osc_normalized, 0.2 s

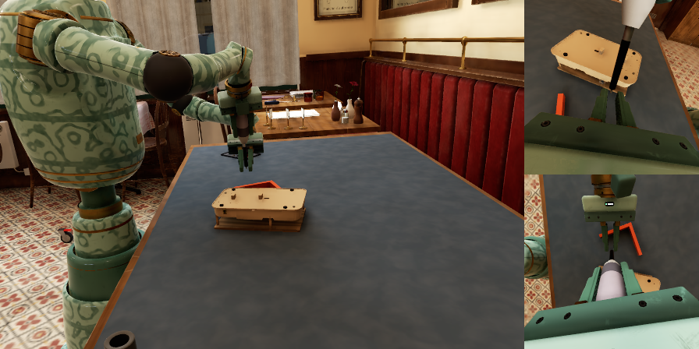R 449 -42 224, 1 35 -94, 99 16 6, 33. L 449 14 102, -3 -84 -54, -100 4 1, 16. Base. Camera 474 -1170 465, 2 95 -31, 100 -4 -6

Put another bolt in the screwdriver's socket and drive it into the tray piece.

[-0.002, -0.006, -0.002, 0.000, 0.000, 0.000, 0.57, 0.003, -0.001, -0.003, 0.000, 0.000, 0.000, 0.72, 0.000, 0.000, 0.000]
